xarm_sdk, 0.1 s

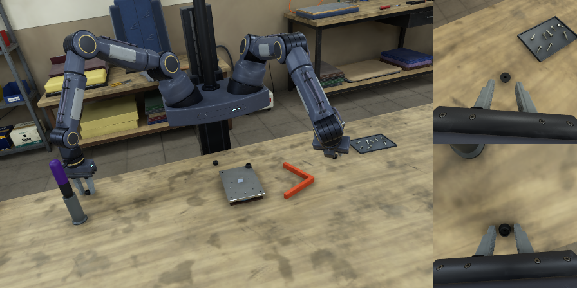R 368 -574 14, 0 1 -100, -34 -94 -1, 32. L 532 309 44, -50 42 -75, 64 77 0, 36. Base. Camera 1398 -246 688, -85 14 -50, 23 97 -12
right.set_servo_cartesian([367.6, -574.0, 13.8, -179.5, 0.1, -19.7])
right.set_gripper_position(244)
left.set_servo_cartesian([531.7, 308.6, 44.5, 179.9, -41.1, 140.0])
left.set_gripper_position(281)
base.move(0.0, 0.0, 0.0)

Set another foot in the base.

right.set_servo_cartesian([367.6, -573.8, 13.9, -179.5, 0.1, -19.7])
right.set_gripper_position(0)
base.move(0.1, 0.0, 0.0)
